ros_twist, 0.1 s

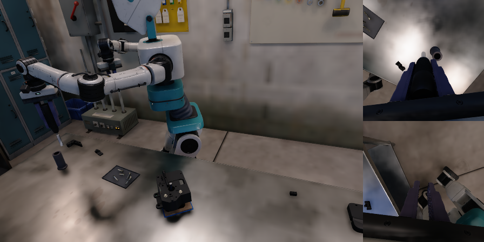R 340 -140 237, 0 1 -100, -86 -52 0, 18. L 548 285 256, 0 0 -100, 99 16 0, 32. Base. Camera 40 1220 703, -5 -87 -48, -99 11 -9

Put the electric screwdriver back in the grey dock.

right_twist: {linear: {x: 0.000, y: 0.000, z: 0.000}, angular: {x: 0.00, y: 0.00, z: 0.00}}
right_gripper: {position: 0.018}
left_twist: {linear: {x: 0.111, y: -0.045, z: -0.064}, angular: {x: 0.00, y: 0.00, z: 0.00}}
left_gripper: {position: 0.000}
cmd_vel: {linear: {x: 0.000, y: 0.000}, angular: {z: 0.00}}
